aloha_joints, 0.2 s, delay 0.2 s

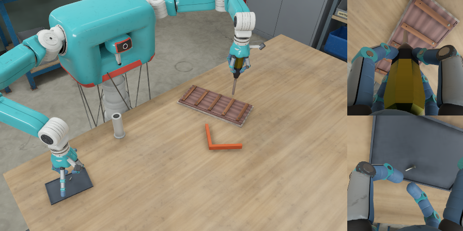R joints 55 84 -65 103 -91 73 -20, 428 -446 29, 0 0 -100, -62 -78 0, 12, tips 0 -13 111, 96 0 109, 0 13 111, -96 0 108. L joints 88 64 -70 85 -82 95 45, 533 315 193, 1 1 -100, 100 9 1, 26, tips 0 21 120, 21 0 121, 0 -19 120, -19 0 120. Torso joints 357. Base. Camera 1157 -585 903, -55 48 -68, 66 75 0
[1.538, 1.119, -1.229, 1.477, -1.431, 1.650, 0.783, 0.21, 0.000, 0.021, 0.120, 0.021, 0.000, 0.121, 0.000, -0.019, 0.120, -0.019, 0.000, 0.120, 0.965, 1.473, -1.132, 1.799, -1.595, 1.282, -0.345, 0.10, 0.000, -0.013, 0.111, 0.096, 0.000, 0.109, 0.000, 0.013, 0.111, -0.096, 0.000, 0.108, 0.357, 0.000, 0.000, 0.000]

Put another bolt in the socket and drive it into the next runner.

[1.533, 1.119, -1.230, 1.474, -1.434, 1.645, 0.778, 0.09, 0.000, -0.004, 0.104, -0.016, 0.005, 0.092, -0.001, 0.014, 0.095, 0.017, 0.005, 0.090, 0.965, 1.473, -1.132, 1.799, -1.595, 1.282, -0.345, 0.09, 0.000, -0.012, 0.111, 0.097, 0.000, 0.109, 0.000, 0.013, 0.111, -0.096, 0.000, 0.108, 0.357, 0.000, 0.000, 0.000]
